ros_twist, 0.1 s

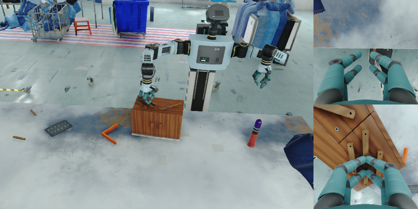R 565 -447 976, 0 0 -100, 72 -70 0, 0, tips 18 -6 129, 19 6 129, -19 6 129, -19 -6 129. L 402 290 1060, 0 0 -100, 0 -100 0, 17, tips 18 17 131, 19 -17 131, -19 -17 131, -19 17 131. Base. Camera 1868 -400 1832, -83 1 -56, -2 100 5

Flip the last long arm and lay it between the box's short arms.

right_twist: {linear: {x: 0.002, y: -0.005, z: 0.000}, angular: {x: 0.00, y: 0.00, z: 0.00}}
right_gripper: {position: 0.000}
right_thumb: {thumb_x: -0.002, thumb_y: -0.031, thumb_z: 0.027}
right_index: {index_x: 0.000, index_y: 0.029, index_z: 0.035}
right_middle: {middle_x: 0.000, middle_y: 0.029, middle_z: 0.040}
right_ring: {ring_x: 0.000, ring_y: -0.036, ring_z: 0.044}
left_twist: {linear: {x: 0.000, y: 0.000, z: 0.000}, angular: {x: 0.00, y: 0.00, z: 0.00}}
left_gripper: {position: 0.018}
left_thumb: {thumb_x: 0.000, thumb_y: 0.000, thumb_z: 0.000}
left_index: {index_x: 0.000, index_y: 0.000, index_z: 0.000}
left_middle: {middle_x: 0.000, middle_y: 0.000, middle_z: 0.000}
left_ring: {ring_x: 0.000, ring_y: 0.000, ring_z: 0.000}
cmd_vel: {linear: {x: 0.000, y: 0.000}, angular: {z: 0.00}}
